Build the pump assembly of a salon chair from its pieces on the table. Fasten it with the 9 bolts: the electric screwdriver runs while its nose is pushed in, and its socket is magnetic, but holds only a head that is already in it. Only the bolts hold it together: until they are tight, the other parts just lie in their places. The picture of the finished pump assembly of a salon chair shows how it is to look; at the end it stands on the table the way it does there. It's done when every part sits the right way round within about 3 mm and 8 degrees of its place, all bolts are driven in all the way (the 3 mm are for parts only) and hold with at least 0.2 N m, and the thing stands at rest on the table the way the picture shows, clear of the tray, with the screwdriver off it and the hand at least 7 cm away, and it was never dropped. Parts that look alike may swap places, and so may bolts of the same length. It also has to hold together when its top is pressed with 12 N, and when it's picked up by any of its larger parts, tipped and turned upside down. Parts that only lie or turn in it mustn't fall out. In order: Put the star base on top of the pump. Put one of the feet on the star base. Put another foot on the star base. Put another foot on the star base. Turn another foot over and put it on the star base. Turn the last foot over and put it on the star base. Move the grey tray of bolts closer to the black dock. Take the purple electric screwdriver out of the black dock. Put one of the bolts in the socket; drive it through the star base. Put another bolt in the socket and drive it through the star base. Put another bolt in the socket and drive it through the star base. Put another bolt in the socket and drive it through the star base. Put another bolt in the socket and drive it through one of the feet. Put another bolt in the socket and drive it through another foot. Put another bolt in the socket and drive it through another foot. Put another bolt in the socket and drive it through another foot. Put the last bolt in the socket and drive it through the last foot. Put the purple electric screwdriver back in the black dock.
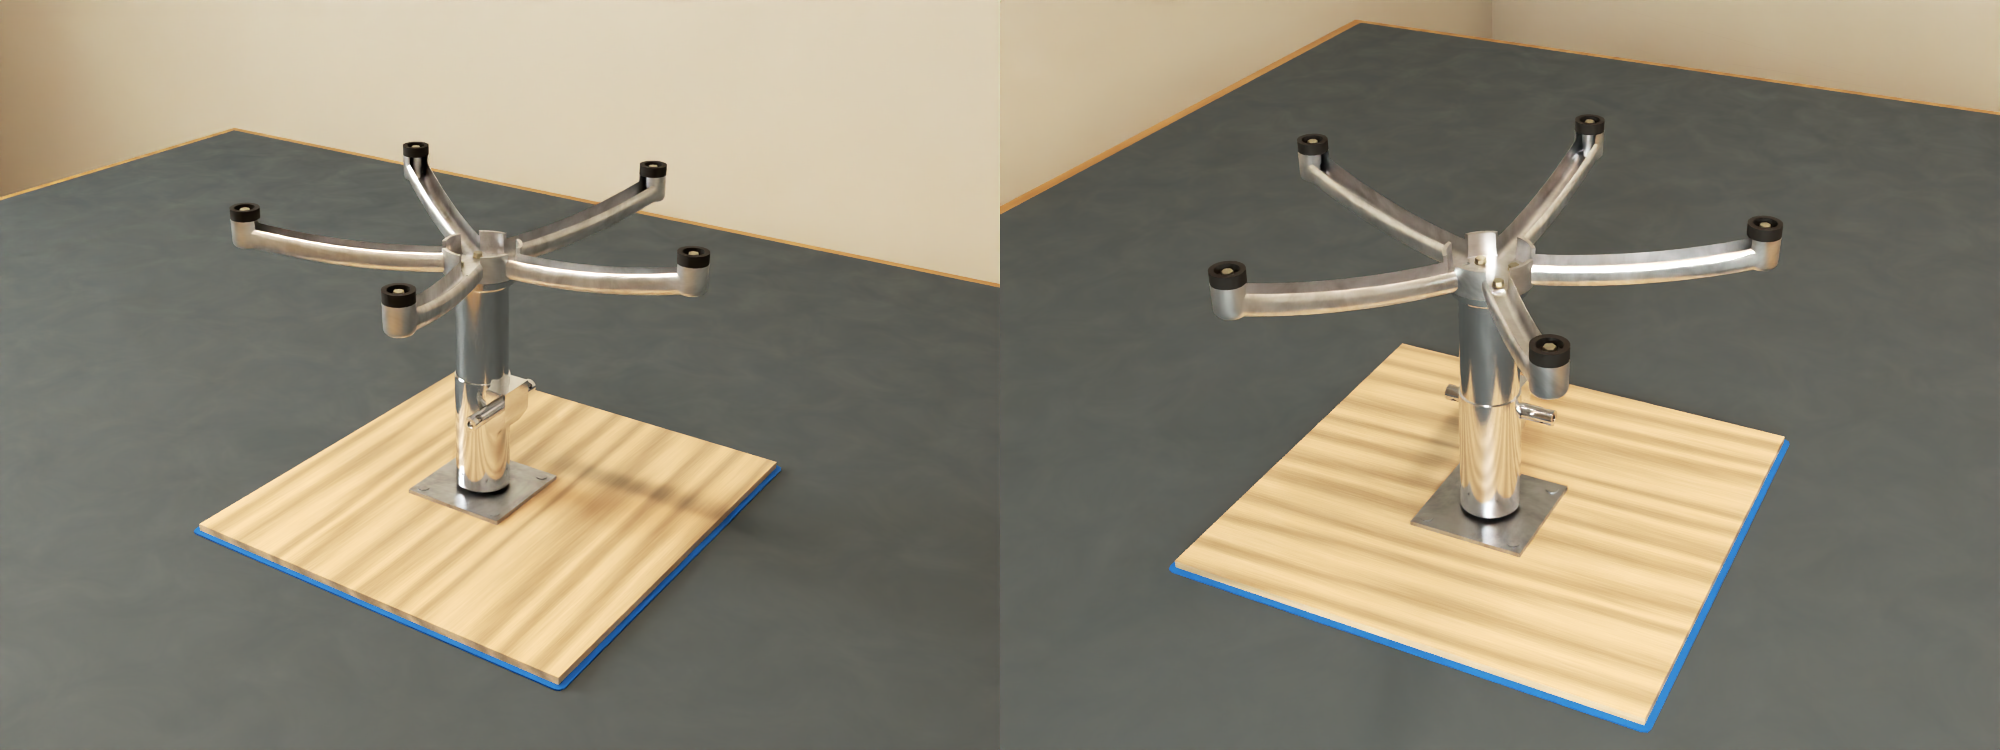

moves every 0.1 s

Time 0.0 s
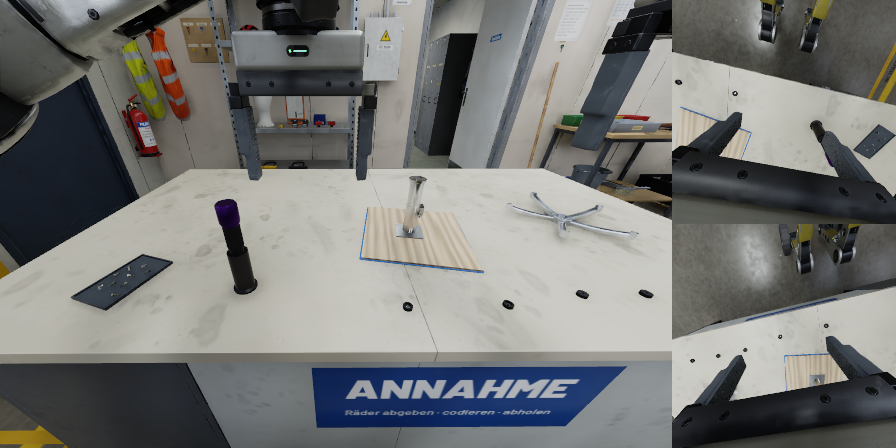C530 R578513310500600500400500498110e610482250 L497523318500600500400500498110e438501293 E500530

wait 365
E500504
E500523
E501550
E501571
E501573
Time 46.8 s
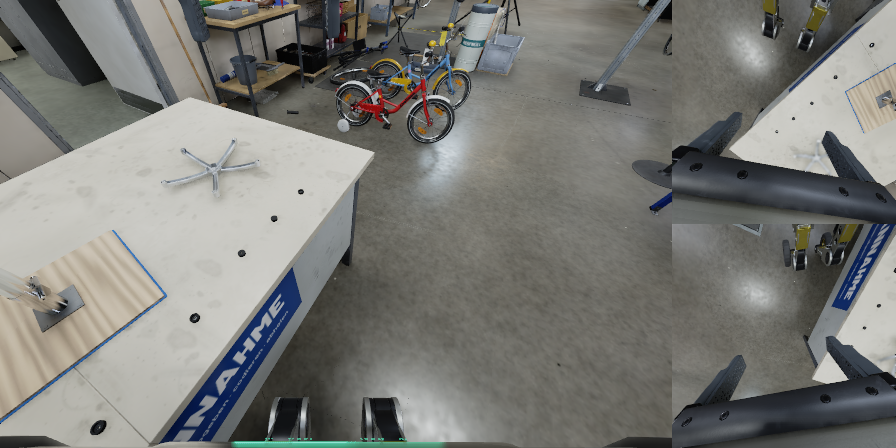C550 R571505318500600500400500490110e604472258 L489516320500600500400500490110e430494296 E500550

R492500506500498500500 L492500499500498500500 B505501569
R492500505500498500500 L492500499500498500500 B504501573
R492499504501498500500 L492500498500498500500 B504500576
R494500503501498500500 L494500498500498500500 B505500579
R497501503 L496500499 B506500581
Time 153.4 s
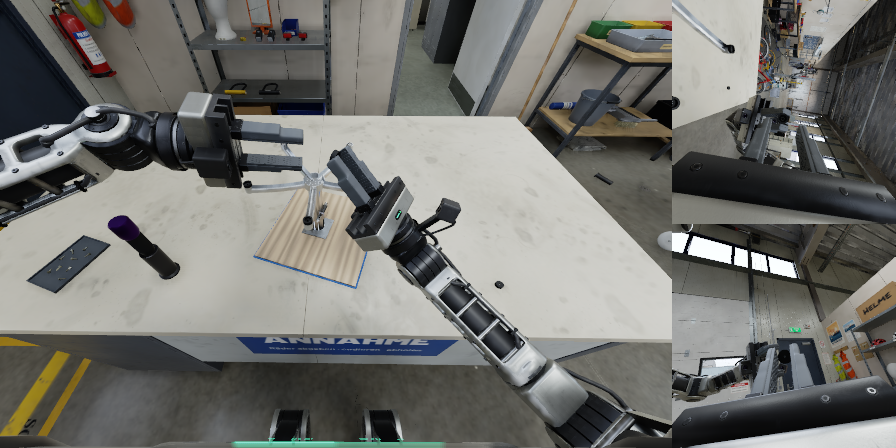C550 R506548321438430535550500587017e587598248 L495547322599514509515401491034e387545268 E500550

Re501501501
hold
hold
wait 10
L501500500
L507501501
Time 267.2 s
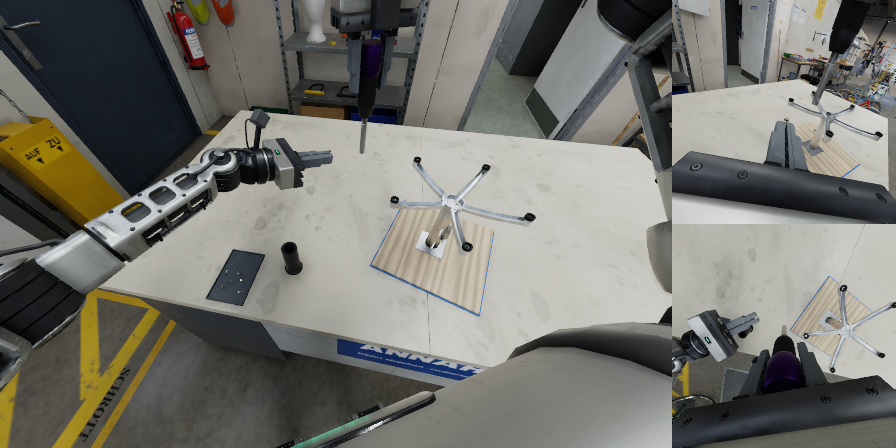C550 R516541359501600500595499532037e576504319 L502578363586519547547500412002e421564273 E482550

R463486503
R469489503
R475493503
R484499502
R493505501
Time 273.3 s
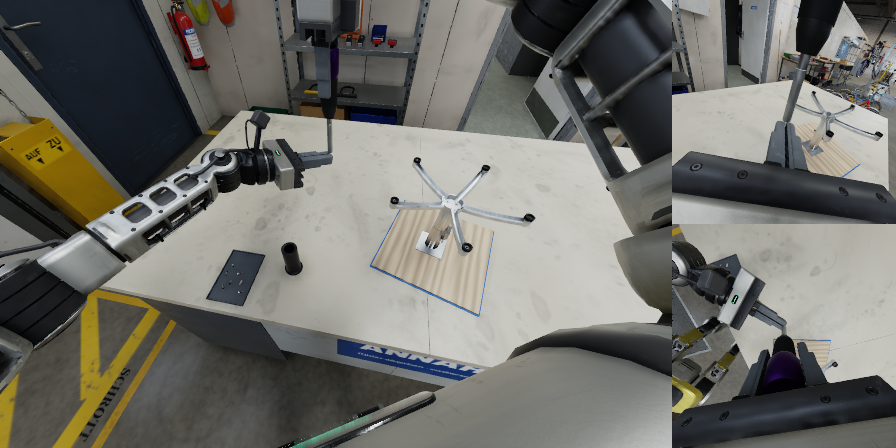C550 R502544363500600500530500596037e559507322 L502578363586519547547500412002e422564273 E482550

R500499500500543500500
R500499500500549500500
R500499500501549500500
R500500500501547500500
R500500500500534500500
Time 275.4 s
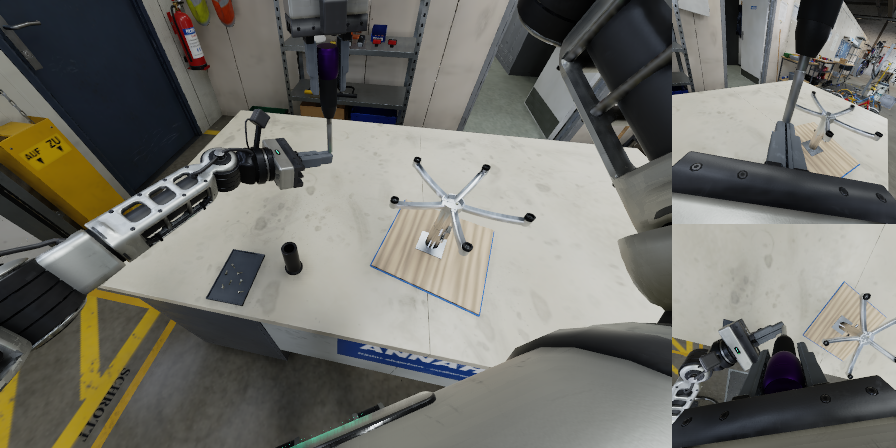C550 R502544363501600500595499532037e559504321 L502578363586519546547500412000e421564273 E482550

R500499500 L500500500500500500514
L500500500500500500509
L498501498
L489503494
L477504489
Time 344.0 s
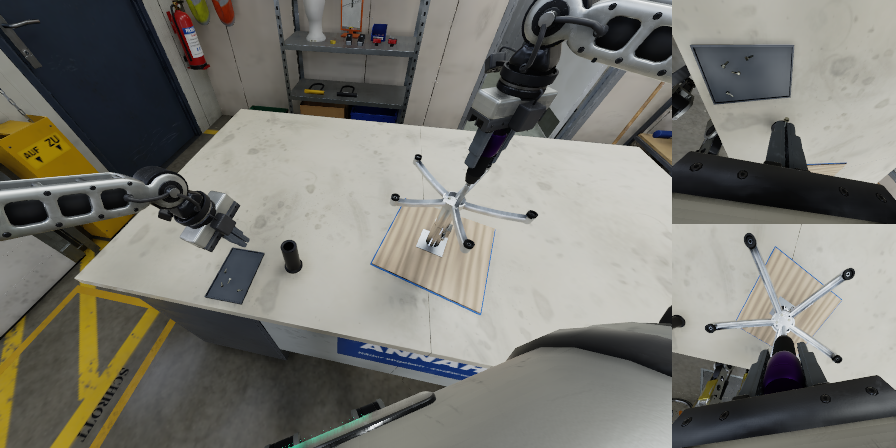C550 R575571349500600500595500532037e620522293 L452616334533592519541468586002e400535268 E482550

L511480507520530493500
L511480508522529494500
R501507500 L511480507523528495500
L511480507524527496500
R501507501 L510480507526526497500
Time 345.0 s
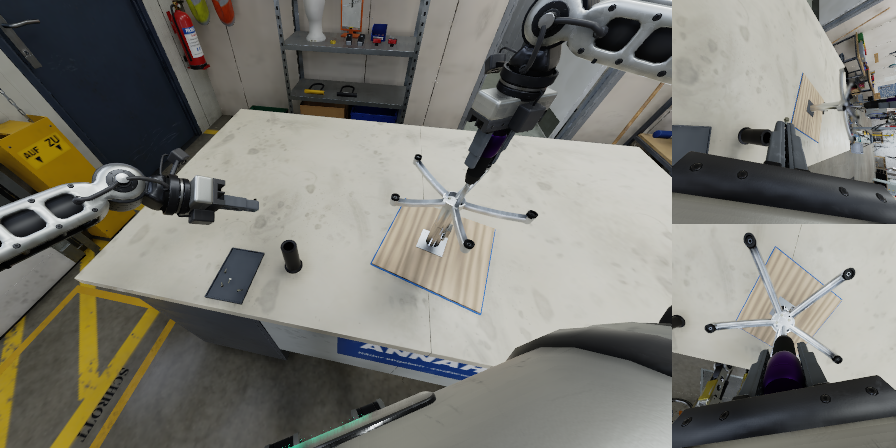C550 R575571349500600500595500532037e620522293 L464593341573556539568436464002e394551255 E482550

L510478507533517501500
L510478507533515501500
L509479506533513501500
L508481506531510501500
R500507500 L507484505527508501500
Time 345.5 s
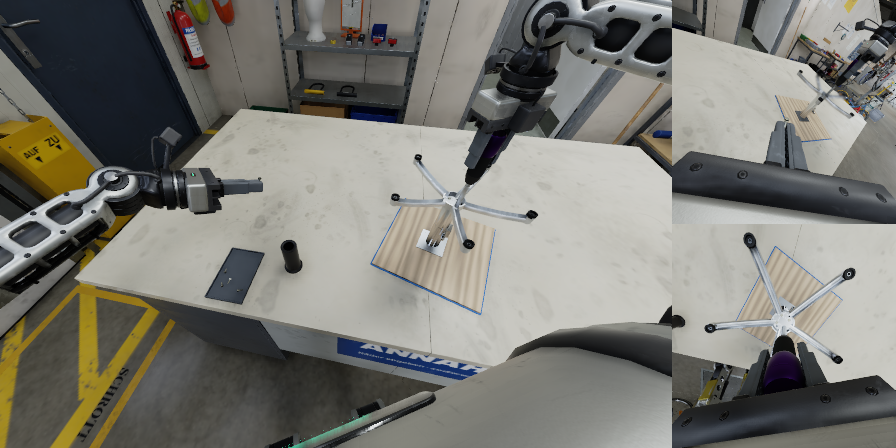C550 R575571349500600500595500532037e620522293 L468581344584531545553475419002e397562252 E482550

L506486504523506501500
L504489504518504501500
R501507501 L503494503512503501500
L501498502
hold
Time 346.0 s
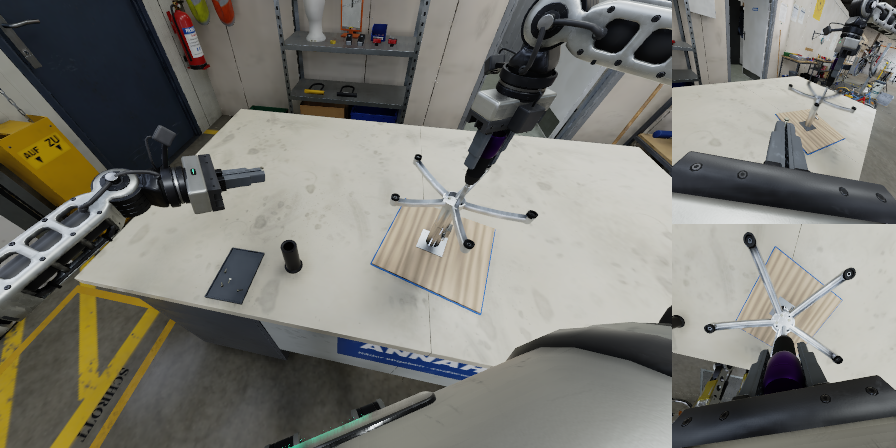C550 R575572349500600500595499532037e620522293 L470576346587519546547501412002e401568252 E482550

R500507501
hold
hold
hold
R501507501
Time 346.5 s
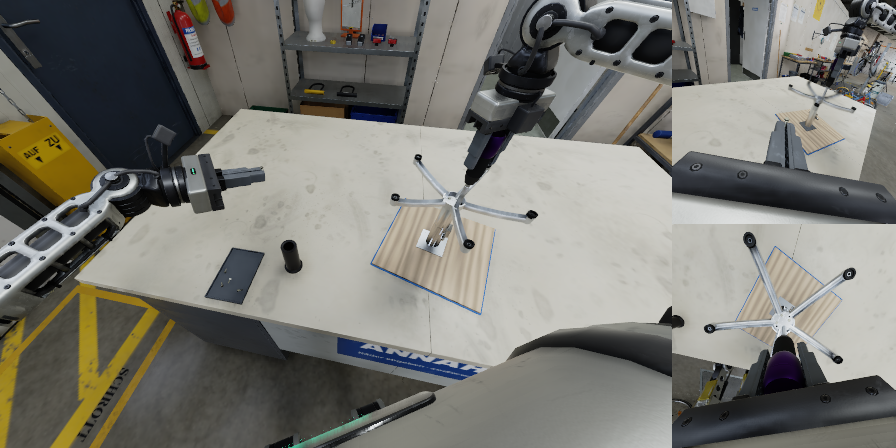C550 R575572349501600500595499532037e620522293 L470576346587519546547500412002e401568252 E482550

hold
hold
hold
hold
hold
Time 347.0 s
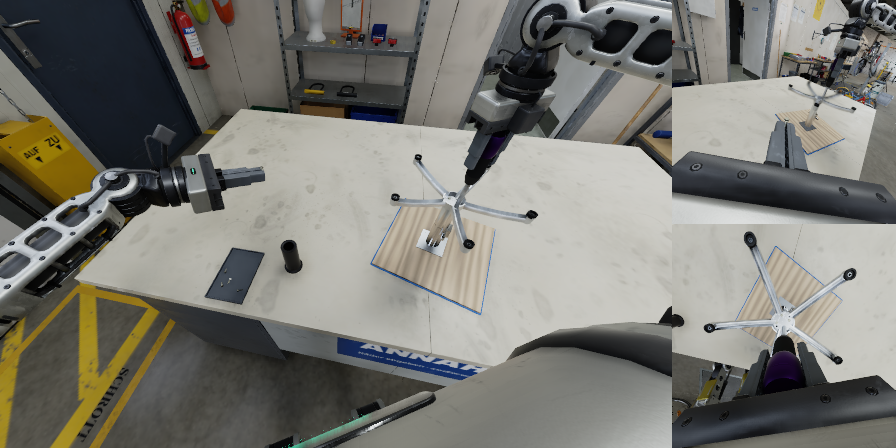C550 R575572349501600500595499533037e620522293 L470576346587519546547500412002e401568252 E482550

R500507501
hold
hold
hold
hold
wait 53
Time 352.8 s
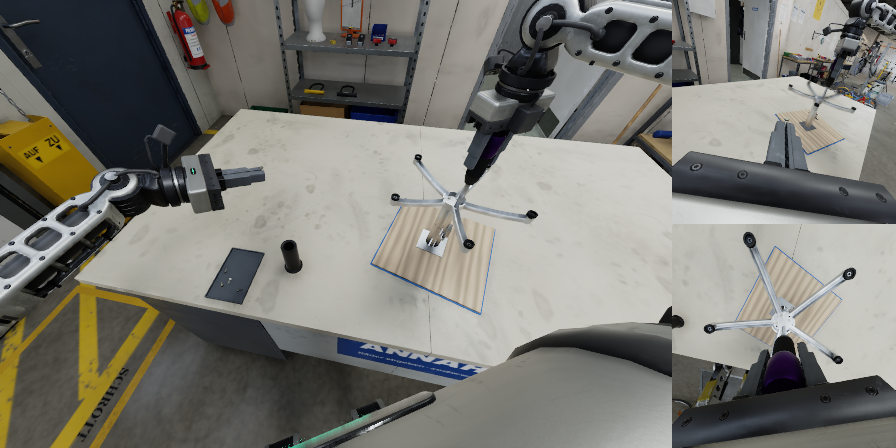C550 R575572349501600500595499532037e620522293 L470576346587519546547500412002e401568252 E482550

hold
hold
hold
hold
hold
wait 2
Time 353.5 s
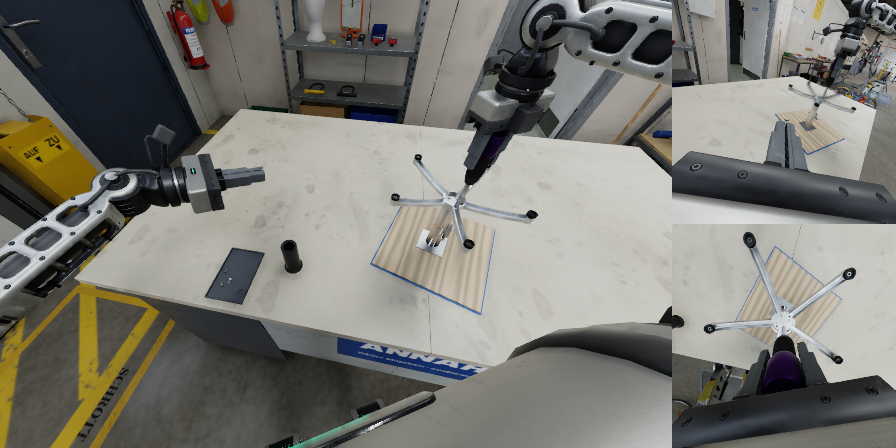C550 R575572349501600500595499532037e620522293 L470576346587519546547500412002e401568252 E482550

hold
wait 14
R501506501 L503500502
R501501501 L510500506
R501494500 L519501511
R500487500 L528501515
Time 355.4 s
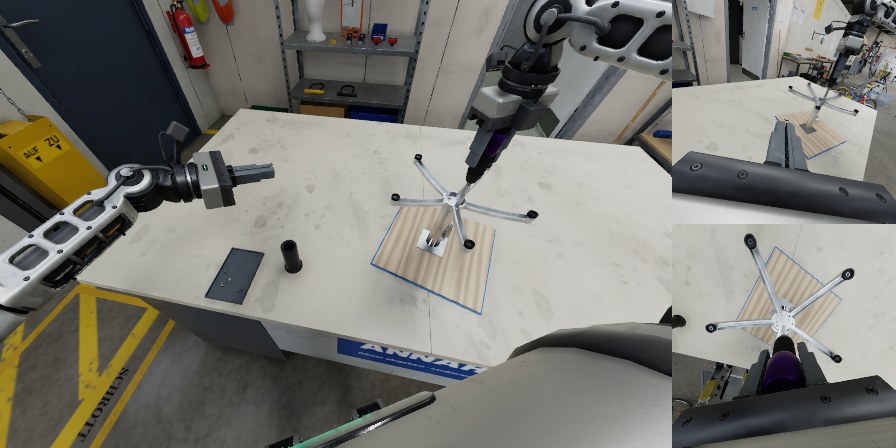C550 R575570348500600500595500532037e620522292 L476576349587519546547500412002e403568254 E482550

R498480501 L535500518
R491472501 L536499519
R481470503 L535500519
R467475506 L531500517e521495521
R456480508e474479525 L527501514
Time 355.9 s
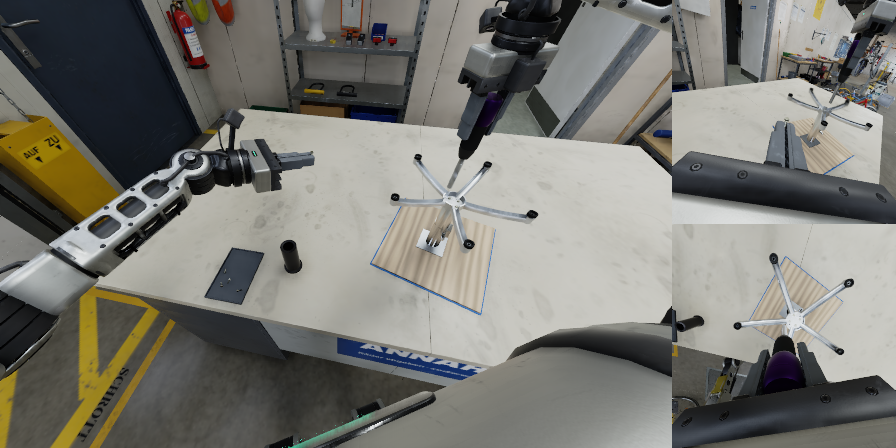C550 R564556350500600500595499531037e615517298 L495575359587519546547500412002e415567267 E482550

R452482509 L522501512
R452482509 L518500509
R452483508 L513500506
R452483508 L508500504
R452483508
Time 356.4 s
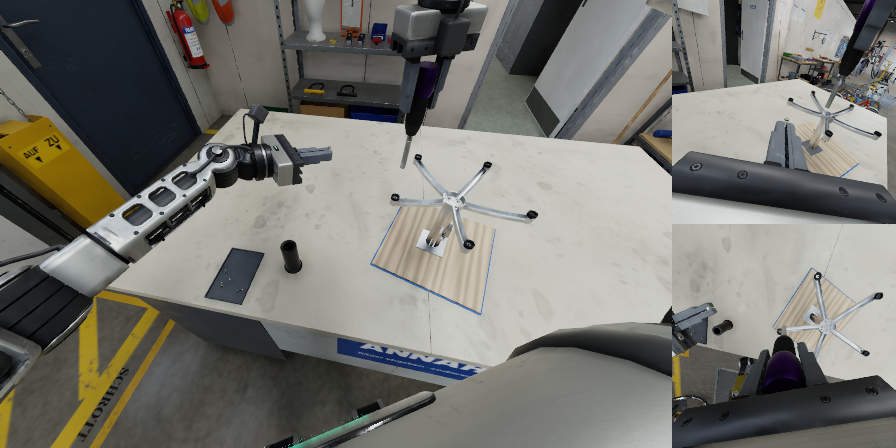C550 R537547355501600500595499531037e596507311 L503576363587519546547500412002e422566273 E482550

R453483508
R453482508e457484512 L500500500
R453481508
R456482508
R460486507
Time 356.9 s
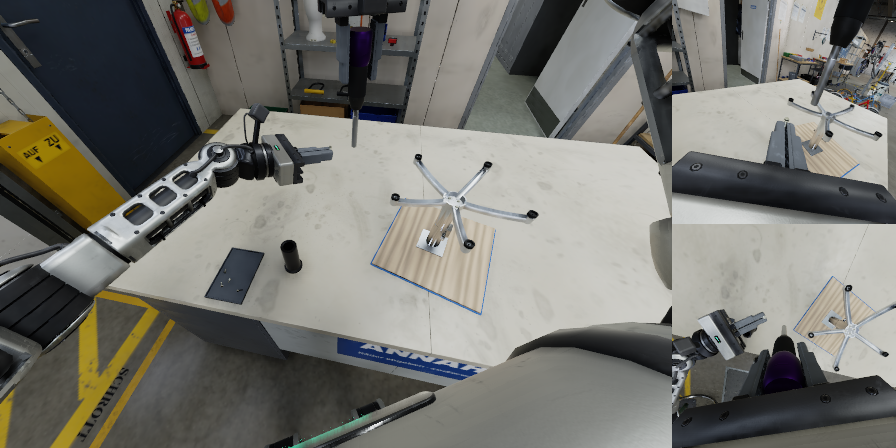C550 R512538359501600500595499531037e571499318 L503575363587519546547500412002e423566273 E482550

R467489506
R475492505
R487500503
R496507501
hold
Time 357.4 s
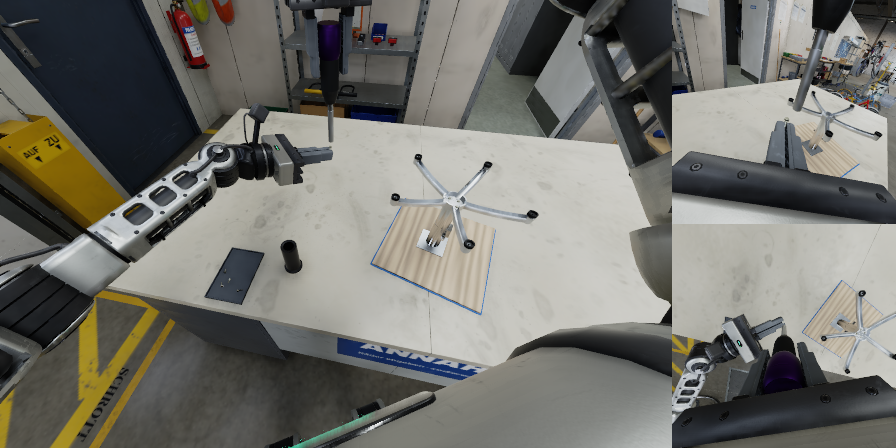C550 R503537361500600501595499532037e559499319 L503575363587519546547500412002e423566273 E482550

R500501500
hold
hold
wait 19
R500501501
R499504504
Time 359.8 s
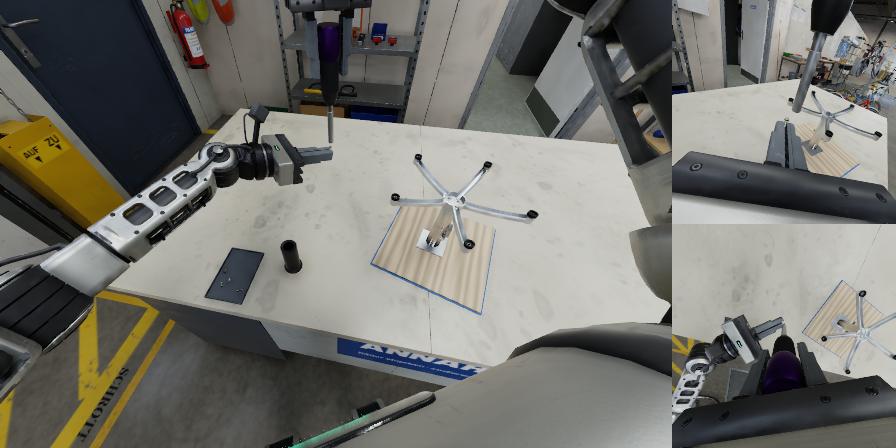C550 R503538361500600501595499531037e559499319 L503575363587519546547500412002e423566273 E482550

R499507505
R499506504
R500504502
R500503500
R500502500500510500500
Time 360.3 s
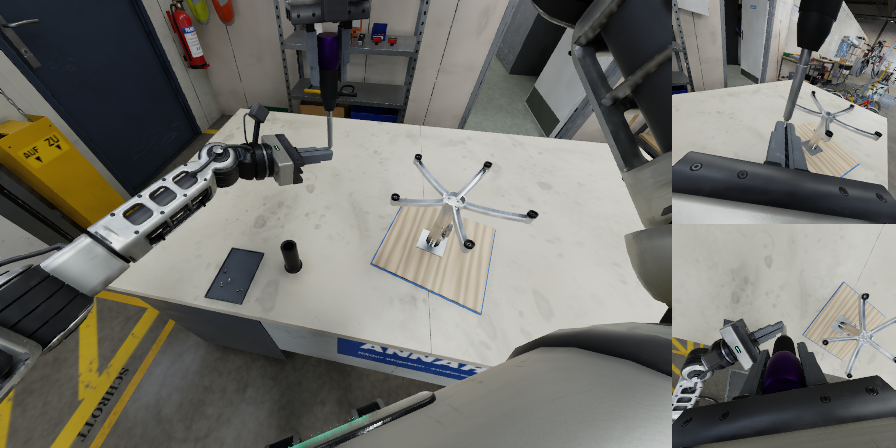C550 R502541363500600501595499532037e558501320 L503575363587519546547500412002e423566273 E482550

R500501501500529500500
R499500500500543500500
R499500499500548501500
R500499498500549501500
R501499498500547501500e502493497
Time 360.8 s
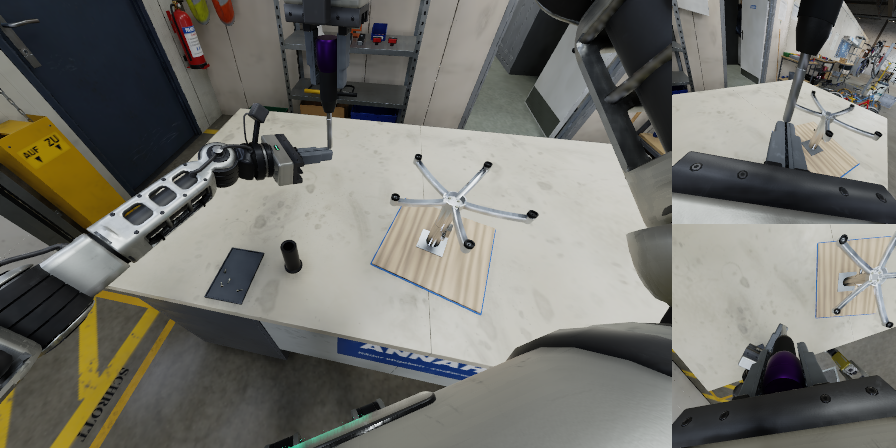C550 R502542363500600500591500458037e558500319 L502575363587519546547500412001e423566273 E482550

R502499498
R502499500499488500500
R501499502499461499500
R499499502500452499500
R498499501500450500500
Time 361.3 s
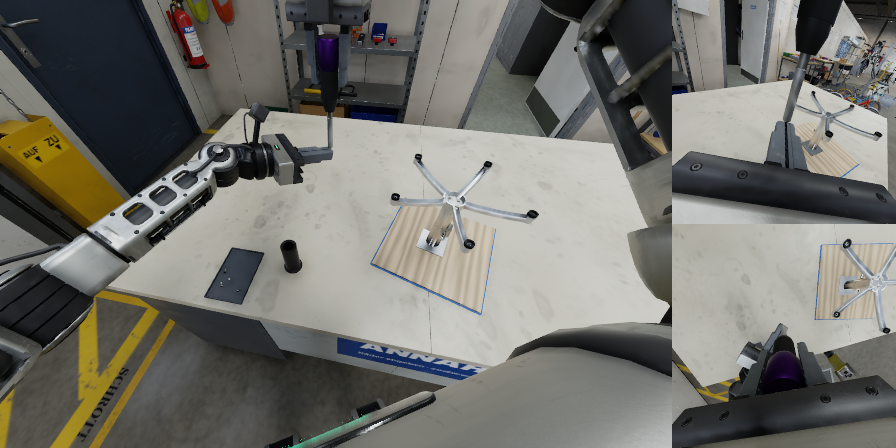C550 R502541363500600500598500481037e558500319 L503575363587519546547500412001e423566273 E482550

R498499499500450500500
R499499498501450500500
R500499497501450500500
R501499498500450500500
R502499500499450500500
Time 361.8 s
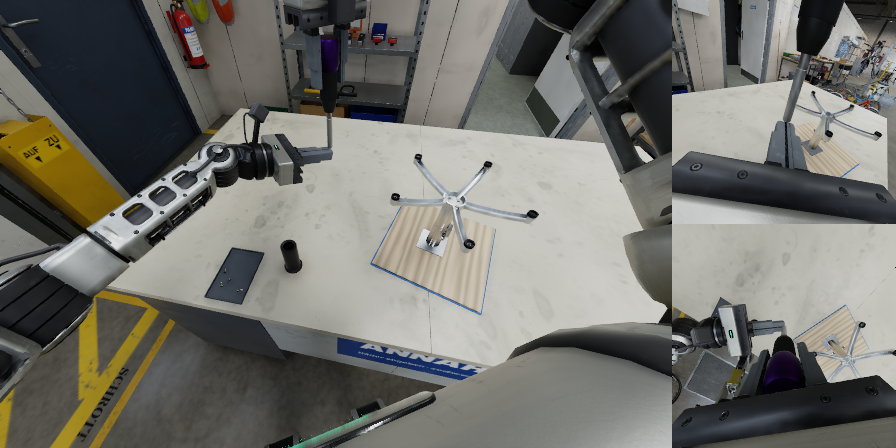C550 R502541363500600501572499569037e559502320 L503575363587519546547500412001e423566273 E482550

R501499501499452500500
R500499500500455499500e499500500 L499500500
R499499499500478499500
R500499500500517499500
R500500500500542500500
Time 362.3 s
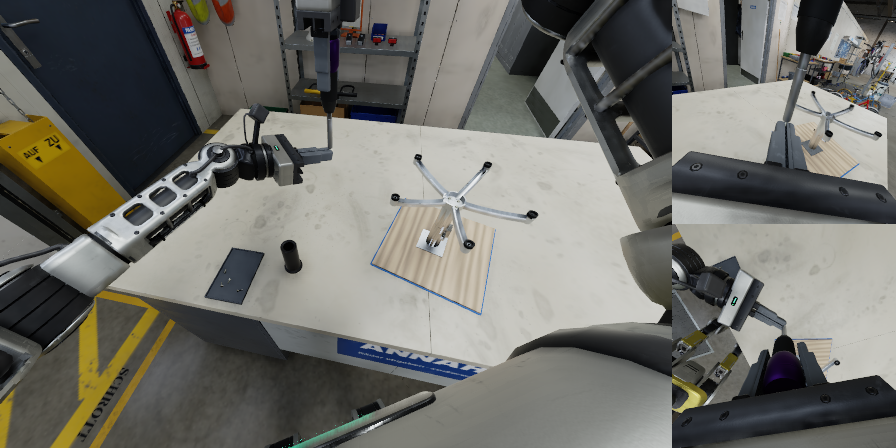C550 R502542363500600500535500594037e559503321 L503576363587519546547500412001e423566273 E482550

R501500500500550500500
R501499500500549499500
R500499500500547499500
R500500500500536499500
R500500499500517500500
